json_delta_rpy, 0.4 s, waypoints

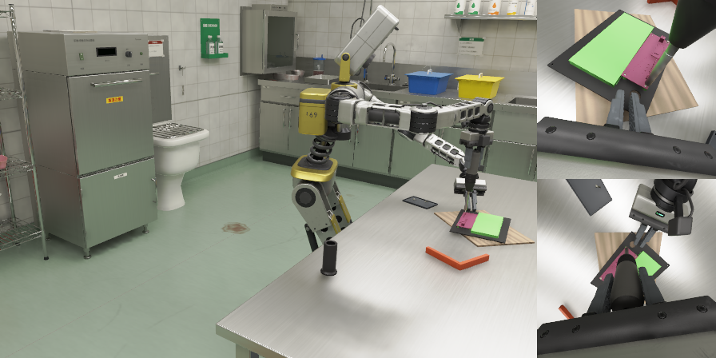R 533 -107 968, 0 0 -100, 79 62 0, 38. L 560 -71 787, 6 -79 -60, -100 -8 0, 10. Base. Camera 254 -1911 1443, -25 92 -31, 96 27 2

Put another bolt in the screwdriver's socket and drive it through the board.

{"right": {"position": {"x": 0.7, "y": -0.9, "z": 3.1}, "rotation": {"roll": -0.1, "pitch": 0.0, "yaw": 0.0}, "grip": 0.25}, "left": {"position": {"x": -0.7, "y": 1.2, "z": -4.9}, "rotation": {"roll": 0.6, "pitch": 0.2, "yaw": 0.0}}}
